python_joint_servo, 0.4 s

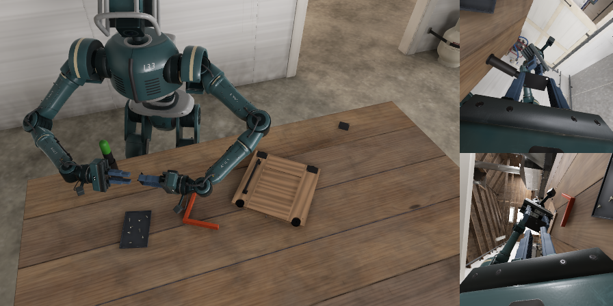R joints 45 36 -65 94 -33 39 -24, 443 33 908, 0 100 0, 35 0 -94, 18. L joints 63 55 -90 92 0 53 -6, 446 98 908, -1 -100 1, 36 0 93, 46. Torso joints 332. Base. Camera 1144 486 1847, -68 -9 -73, -13 99 0
right.servo_j([0.792, 0.628, -1.137, 1.644, -0.571, 0.684, -0.413])
right.gripper.move(0.018)
left.servo_j([1.096, 0.959, -1.563, 1.610, -0.002, 0.924, -0.097])
left.gripper.move(0.046)
torso.move(0.332)
base.move(0.000, 0.000, 0.000)

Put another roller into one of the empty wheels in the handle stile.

left.servo_j([1.174, 1.030, -1.595, 1.658, -0.087, 0.913, -0.029])
left.gripper.move(0.034)
